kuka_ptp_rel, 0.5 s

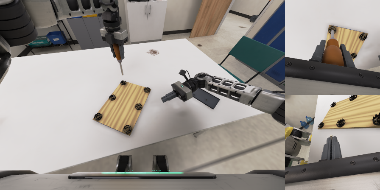R joints 56 48 -80 80 -35 71 -83, 399 -112 70, -32 89 -34, 92 20 -34, 2. L joints 105 12 -113 48 -66 86 10, 589 125 202, 0 0 -100, -39 -92 0, 37. Torso joints 364. Base. Head 0 52. Camera 115 0 470, 62 0 -79, 0 -100 0

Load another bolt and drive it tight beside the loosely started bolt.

R: PTP_REL {A1 -6.46, A2 -5.21, A3 5.39, A4 -4.60, A5 2.05, A6 2.59, A7 -21.72}
R: GRIP(0.1)
L: PTP_REL {A1 -0.02, A2 -0.04, A3 0.00, A4 -0.07, A5 0.00, A6 0.02, A7 -0.03}
L: GRIP(26.8)
